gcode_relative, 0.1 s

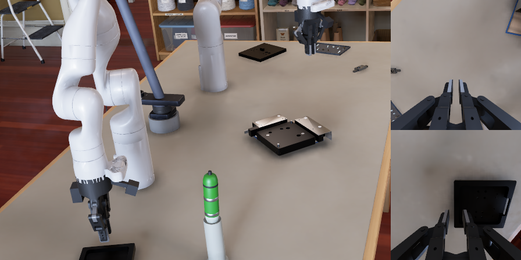R 127 -629 65, 1 -4 -100, 35 -94 4, 26. L 422 299 172, 0 0 -100, -58 -82 0, 11. Camera 810 -1582 851, -36 82 -44, 93 35 -12

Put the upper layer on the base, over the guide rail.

T1 G91 G1 X0.1 Y-0.4 Z-6.1 A-0.2 B0.0 C0.0 S26.0
